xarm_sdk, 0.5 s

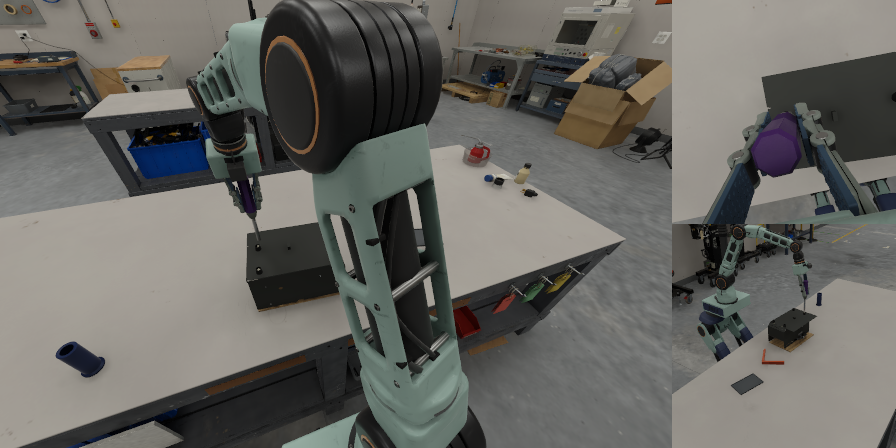R 574 149 313, 26 0 -96, 0 -100 0, 27. Base. Camera 0 108 691, 72 -25 -65, -32 -95 0
arm.set_servo_cartesian([574.1, 149.4, 312.8, 179.8, -15.3, 0.0])
arm.set_gripper_position(169)
base.move(0.0, 0.0, 0.0)

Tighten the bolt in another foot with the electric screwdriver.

arm.set_servo_cartesian([575.0, 159.0, 299.9, 180.1, -15.4, 0.1])
arm.set_gripper_position(2)
